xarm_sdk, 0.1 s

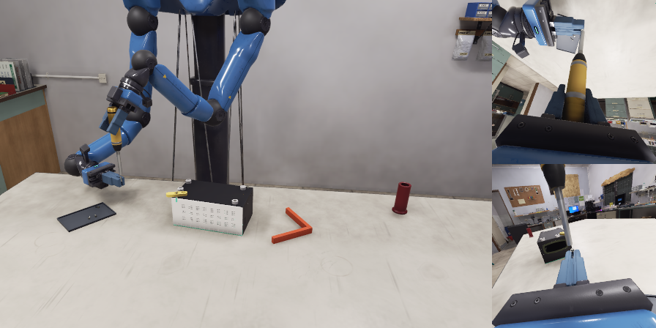R 521 -168 101, 44 90 0, 90 -44 0, 2. L 539 -168 283, 51 -37 -78, 57 82 -1, 34. Base. Camera 1505 341 609, -91 -10 -39, -11 99 1
right.set_servo_cartesian([520.5, -167.6, 101.2, 137.8, -89.7, 106.2])
right.set_gripper_position(22)
left.set_servo_cartesian([539.2, -167.9, 283.0, -179.4, 39.0, 145.4])
left.set_gripper_position(308)
base.move(0.0, 0.0, 0.0)

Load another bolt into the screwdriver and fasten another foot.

right.set_servo_cartesian([520.3, -167.6, 101.3, 132.7, -89.7, 111.2])
right.set_gripper_position(51)
left.set_servo_cartesian([539.4, -169.0, 281.7, -179.4, 39.0, 145.4])
left.set_gripper_position(219)
base.move(0.0, 0.1, 0.0)
